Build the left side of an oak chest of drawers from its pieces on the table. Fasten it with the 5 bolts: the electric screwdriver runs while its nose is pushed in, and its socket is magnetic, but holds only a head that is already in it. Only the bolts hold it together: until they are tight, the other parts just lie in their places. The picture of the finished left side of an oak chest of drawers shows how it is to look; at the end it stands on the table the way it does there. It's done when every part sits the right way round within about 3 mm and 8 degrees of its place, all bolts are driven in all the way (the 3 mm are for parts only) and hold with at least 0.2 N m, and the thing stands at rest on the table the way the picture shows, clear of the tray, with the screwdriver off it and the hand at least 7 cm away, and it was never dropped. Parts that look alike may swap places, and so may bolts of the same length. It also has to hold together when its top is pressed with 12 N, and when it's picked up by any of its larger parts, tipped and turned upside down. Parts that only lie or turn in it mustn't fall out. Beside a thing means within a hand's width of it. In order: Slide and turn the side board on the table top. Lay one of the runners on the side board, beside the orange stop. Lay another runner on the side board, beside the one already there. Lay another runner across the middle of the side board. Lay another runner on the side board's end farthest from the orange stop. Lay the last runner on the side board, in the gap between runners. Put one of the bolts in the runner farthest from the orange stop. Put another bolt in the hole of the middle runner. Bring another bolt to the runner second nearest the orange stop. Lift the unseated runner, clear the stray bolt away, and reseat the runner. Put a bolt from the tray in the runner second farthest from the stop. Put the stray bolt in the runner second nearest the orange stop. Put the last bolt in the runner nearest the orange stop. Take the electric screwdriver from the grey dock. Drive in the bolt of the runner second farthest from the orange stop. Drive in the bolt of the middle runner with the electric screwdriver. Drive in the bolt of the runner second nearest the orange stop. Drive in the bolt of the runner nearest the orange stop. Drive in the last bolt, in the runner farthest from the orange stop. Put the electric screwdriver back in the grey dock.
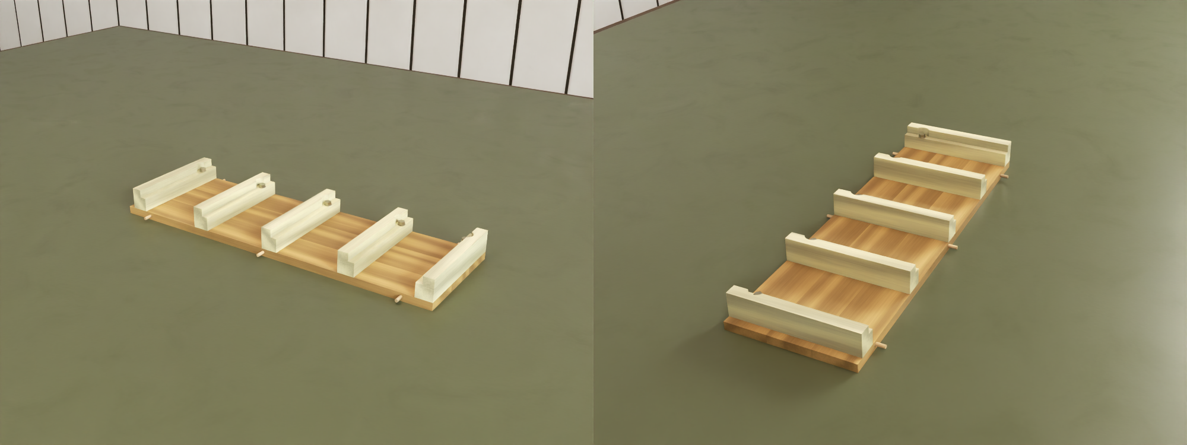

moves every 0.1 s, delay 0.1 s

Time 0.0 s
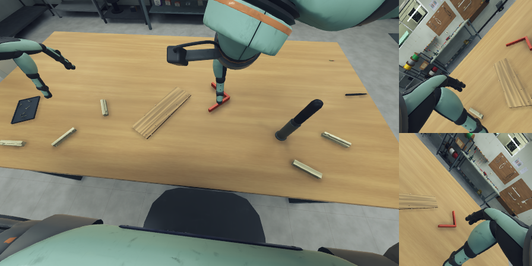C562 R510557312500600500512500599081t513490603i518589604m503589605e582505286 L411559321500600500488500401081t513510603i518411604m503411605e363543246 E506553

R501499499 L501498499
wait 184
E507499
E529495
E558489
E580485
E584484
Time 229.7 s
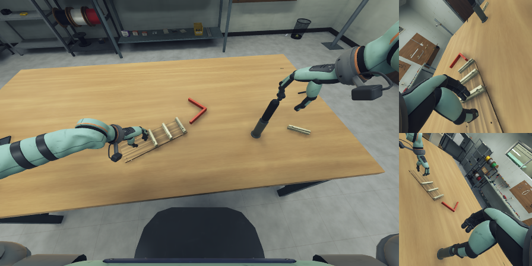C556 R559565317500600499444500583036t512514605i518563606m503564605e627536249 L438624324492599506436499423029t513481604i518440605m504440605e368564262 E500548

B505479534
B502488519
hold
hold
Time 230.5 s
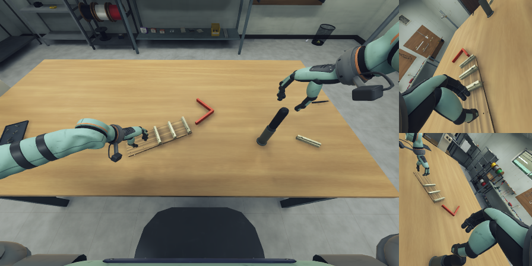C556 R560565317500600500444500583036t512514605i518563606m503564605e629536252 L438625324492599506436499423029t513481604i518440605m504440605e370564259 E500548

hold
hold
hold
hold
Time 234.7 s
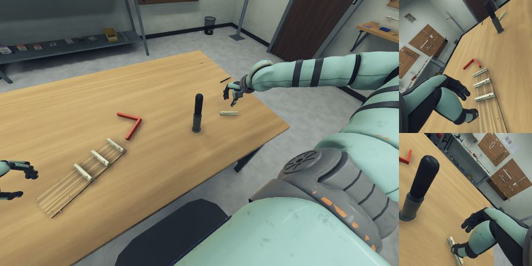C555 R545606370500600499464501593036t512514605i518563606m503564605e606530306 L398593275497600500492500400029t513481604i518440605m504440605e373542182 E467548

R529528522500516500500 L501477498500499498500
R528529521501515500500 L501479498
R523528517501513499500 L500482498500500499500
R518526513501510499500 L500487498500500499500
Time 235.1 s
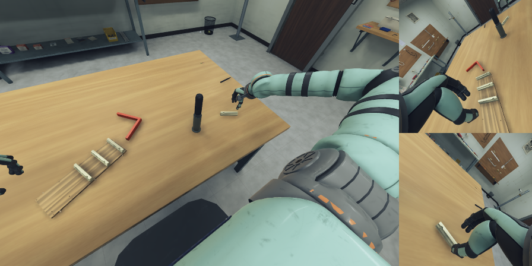C555 R556618378500600499483501599036t512514605i518563606m503564605e607538308 L398585274499600500493500400029t513481604i518440605m504440605e374538181 E467548

R510520508501506499500 L500492499
R503514503501503500500 L500496499
R500507500
hold
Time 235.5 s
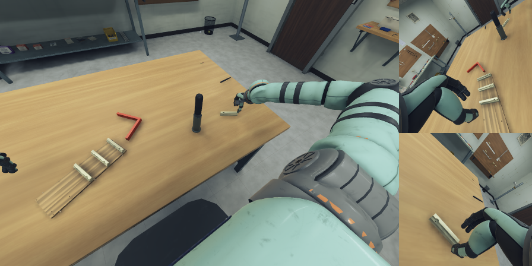C555 R560627381500600499491501600036t512514605i518563606m503564605e607547309 L398582274500600500493500400029t513481604i518440605m504440605e374536180 E467548

hold
hold
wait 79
R500499499
R498501500
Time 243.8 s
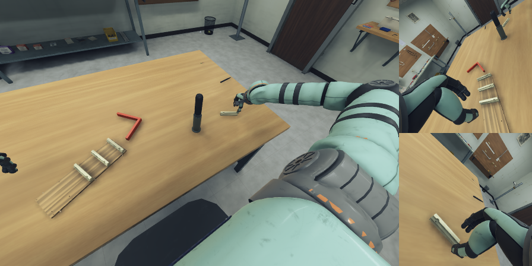C555 R560627381500600500491500600036t512514605i518563606m503564605e607548309 L398583274500600500493500400029t513481604i518440605m504440605e374536180 E467548

R496503502
R493508504500501500500
R491512506
R490515506500502500500
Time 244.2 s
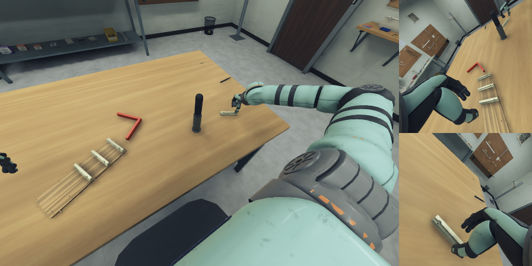C555 R558630383500600499492501600036t512514605i518563606m503564605e606552311 L398583274500600500493500400029t513481604i518440605m504440605e374536180 E467548

R490516506
R492515504
R495513501
R499510500
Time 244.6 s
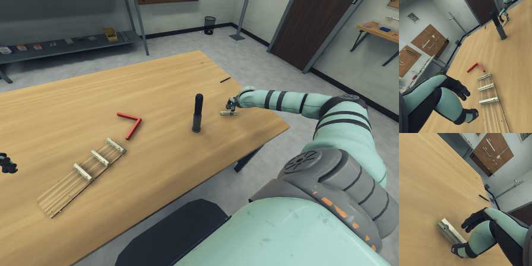C555 R554638386500600499494501600036t512514605i518563606m503564605e602561313 L398583274500600500493500400029t513481604i518440605m504440605e374536180 E467548

R500507500
R501505499
hold
R500499499
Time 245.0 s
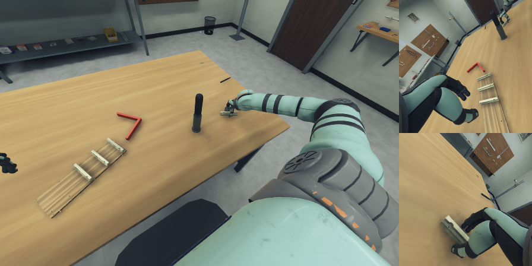C555 R554641386500600499494501600036t512514605i518563606m503564605e601565313 L398583274500600500493500400029t513481604i518440605m504440605e374536180 E467548

R500499499t500503500i500498500m501498500
Rt500507500i500494500m501495500
Rm500495500
Rt500506500i500494500m500495500
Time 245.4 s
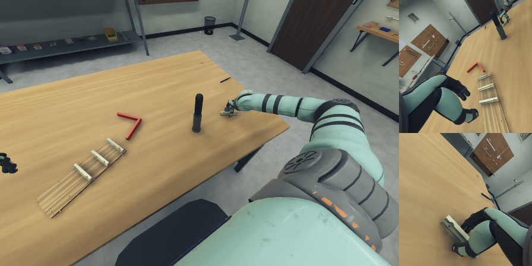C555 R554642386500600499494501600029t512518605i518560606m504561605e601565313 L398583274500600500493500400029t513481604i518440605m504440605e374536180 E467548

Rt500505500i500493500m500495500
Rt500505500i500494500m500495500
Rt500505500i500493500m500495500
Rt500505500i500493500m500494500
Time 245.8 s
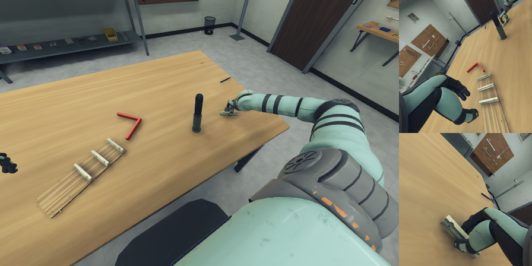C555 R554642386500600499494501600017t512524605i518552606m504555605e601565313 L398583274500600500493500400029t513481604i518440605m504440605e374536180 E467548

R500498499t500506500i500493500m500494500
Rt500501500i500498499m500494500
Rt500503499i500497498m500498499
Rt501508498i500492498
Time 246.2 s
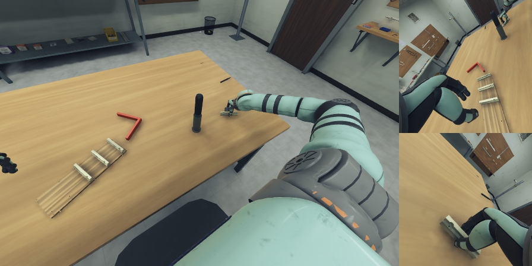C555 R554641386500600500494500600012t512525606i518550606m503550606e601565313 L398583274500600500493500400029t513481604i518440605m504440605e374536180 E467548

Rt501514496i500490497m500499498
Rt501516495i499489496m500497498
Ri499489496
Rt502514496m500496499
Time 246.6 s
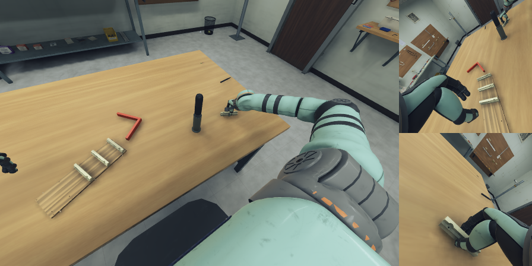C555 R554642386500600499494501600010t512526605i518548606m503550605e601565313 L398583274500600500493500400029t513481604i518440605m504440605e374536180 E467548

Rt503514496
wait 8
Rt503514495
hold
R500497499
R500494499t504514496
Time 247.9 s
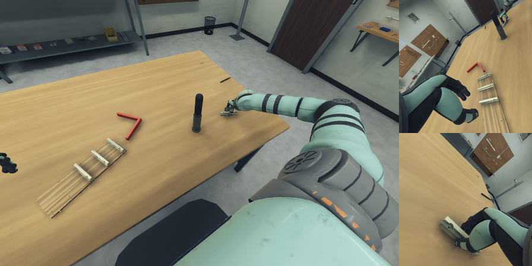C555 R554642386500600500494501600010t512526605i519548606m503550605e601565313 L398583274500600500493500400029t513481604i518440605m504440605e374536180 E467548

R500489499
R500482499t503514496
R500474499
R501466499
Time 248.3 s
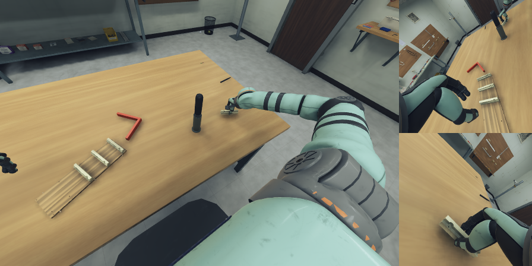C555 R554637386500600500494500600010t513526605i519548606m503550605e602562313 L398583274500600500493500400029t513481604i518440605m504440605e374536180 E467548

R501460499
R500456500
R500454501
R500453500
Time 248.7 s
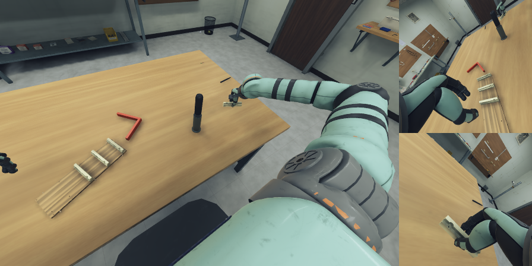C555 R554621386500600500494500600010t513526605i519548606m503550605e604550312 L398583274500600500493500400029t513481604i518440605m504440605e374536180 E467548

R500452499
R501451498i498489496
R500450498
R501450498
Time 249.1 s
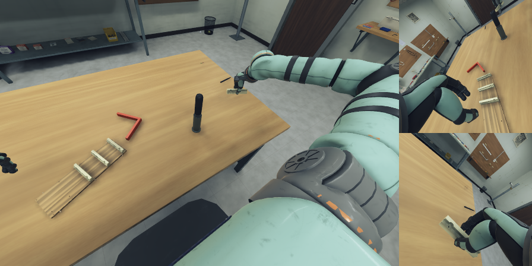C555 R554600386500600500494500600010t513526605i519548606m503550605e605537310 L398583274500600500493500400029t513481604i518440605m504440605e374536180 E467548

R501452498
R500458499
R500466499t502514496
R501476499
